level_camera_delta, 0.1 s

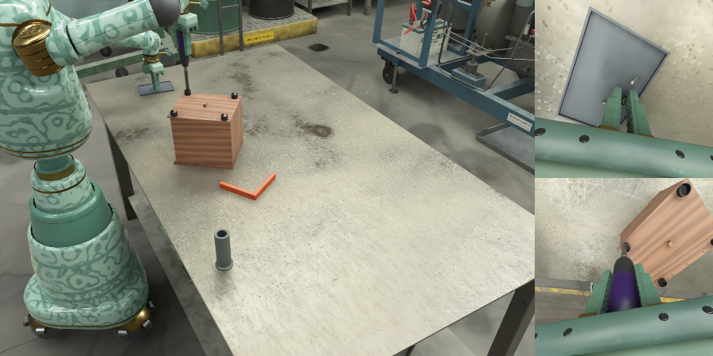R -277 609 1533, -1 100 -1, 74 0 -67, 30. L -483 934 1924, 0 100 0, 55 0 -83, 9. Base. Camera 1711, 0 59 80, 100 1 0

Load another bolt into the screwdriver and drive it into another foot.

R500500500500500500470 L500500500500500500501
